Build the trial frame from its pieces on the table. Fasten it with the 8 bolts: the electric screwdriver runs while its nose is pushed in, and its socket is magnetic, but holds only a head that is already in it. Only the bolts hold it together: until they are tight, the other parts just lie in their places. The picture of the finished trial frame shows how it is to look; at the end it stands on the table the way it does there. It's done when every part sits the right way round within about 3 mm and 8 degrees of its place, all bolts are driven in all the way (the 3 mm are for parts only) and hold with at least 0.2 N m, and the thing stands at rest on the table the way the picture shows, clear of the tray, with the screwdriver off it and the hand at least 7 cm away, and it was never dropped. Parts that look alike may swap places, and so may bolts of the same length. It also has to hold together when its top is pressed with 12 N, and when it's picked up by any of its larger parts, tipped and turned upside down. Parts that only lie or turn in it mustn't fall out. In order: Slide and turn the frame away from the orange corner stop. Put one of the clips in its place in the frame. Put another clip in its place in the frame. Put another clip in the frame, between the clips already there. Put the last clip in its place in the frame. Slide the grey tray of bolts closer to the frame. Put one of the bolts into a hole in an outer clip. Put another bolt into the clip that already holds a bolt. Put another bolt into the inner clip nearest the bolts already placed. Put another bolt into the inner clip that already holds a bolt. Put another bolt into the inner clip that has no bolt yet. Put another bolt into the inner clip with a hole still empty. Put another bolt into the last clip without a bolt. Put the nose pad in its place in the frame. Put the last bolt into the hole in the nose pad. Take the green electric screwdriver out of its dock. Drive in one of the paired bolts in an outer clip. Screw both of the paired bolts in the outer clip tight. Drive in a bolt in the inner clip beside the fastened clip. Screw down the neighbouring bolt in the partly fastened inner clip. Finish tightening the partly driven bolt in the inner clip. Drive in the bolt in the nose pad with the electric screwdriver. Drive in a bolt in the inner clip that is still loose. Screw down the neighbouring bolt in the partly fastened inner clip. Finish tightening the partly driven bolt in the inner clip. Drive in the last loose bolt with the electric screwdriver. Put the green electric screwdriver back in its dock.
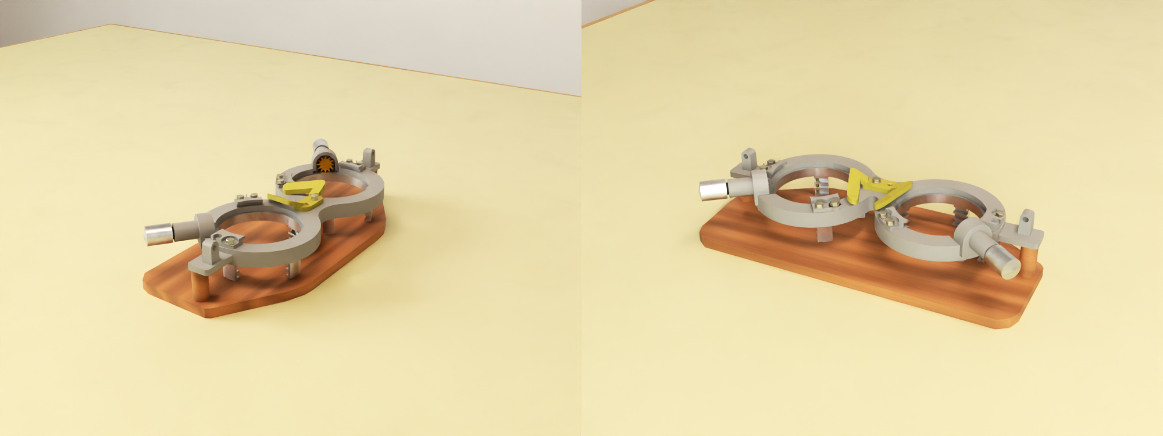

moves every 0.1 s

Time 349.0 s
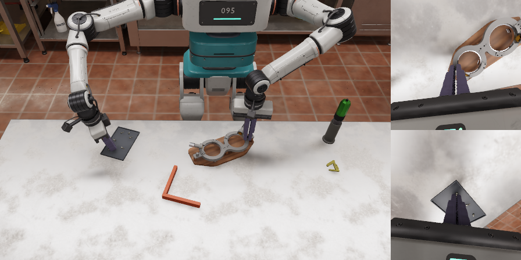C548 R426746447519598508460500592002e404656513 L553735450501600500401501510005e615633477

hold
hold
hold
hold
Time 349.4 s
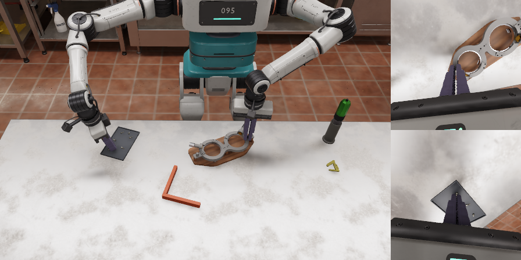C548 R426746447519598508460500592002e404656513 L553735450501600500401501510005e615633477

hold
hold
L500501500500500500514
L500501500500500500505
hold
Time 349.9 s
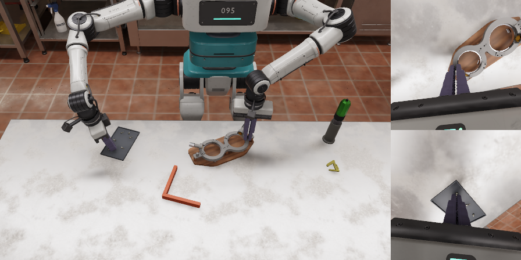C548 R426746447519598508460500592002e404656513 L553735450501600500401501510005e615634477

hold
hold
hold
R500500500 L499499500
